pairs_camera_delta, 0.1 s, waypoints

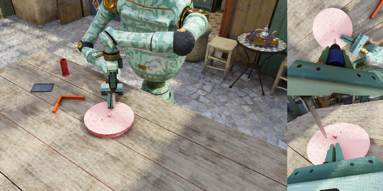R -163 52 1245, 0 85 -53, -100 0 -1, 6. L -137 -59 1117, -2 81 59, -15 -59 79, 37. Base. Camera 836, 1 -80 -60

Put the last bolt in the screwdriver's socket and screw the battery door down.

R: position x=-1 y=+1 z=+2 rotation rx=-0.4 ry=+0.1 rz=+0.0 grip=+2 | L: position x=+1 y=+7 z=+5 rotation rx=+0.1 ry=-0.5 rz=-0.5 grip=-37 | base forward=+0 left=+0 turn_left=+0.0
